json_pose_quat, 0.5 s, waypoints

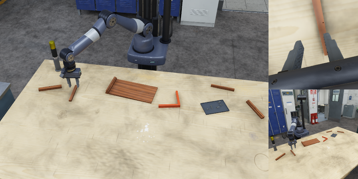R 590 -350 83, 2 2 -100, 12 -99 -2, 40. Base. Camera 1842 306 1256, -73 -16 -67, -19 98 -2
{"arm": {"position": [0.590, -0.350, 0.083], "rotation": [0.009, -0.998, -0.058, -0.009], "gripper": 0.040}, "base": [0.000, 0.000, 0.000]}

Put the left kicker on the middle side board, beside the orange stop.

{"arm": {"position": [0.594, -0.333, 0.056], "rotation": [0.088, -0.970, -0.111, -0.198]}}
